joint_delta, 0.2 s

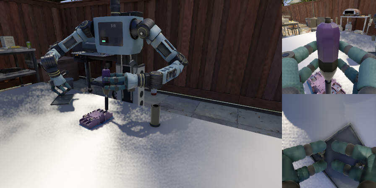R joints 46 38 -65 98 68 -99 -41, 391 -164 13, -26 -2 -96, -7 100 0, 6, tips 19 -11 109, 19 11 109, -19 12 109, -19 -11 109. L joints -24 43 12 109 137 -44 -5, 466 258 176, 67 -75 1, -75 -67 -1, 27, tips 19 20 130, 19 -23 131, -19 -23 130, -19 20 130. Torso joints 670. Base. Camera 998 734 375, -82 -47 -34, -50 87 1

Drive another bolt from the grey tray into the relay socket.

R500501500501500500500501t500500500i500500500m500499500r500500500 L501532489520481539535485t500476490i498539478m498539478r498463479 B500500500
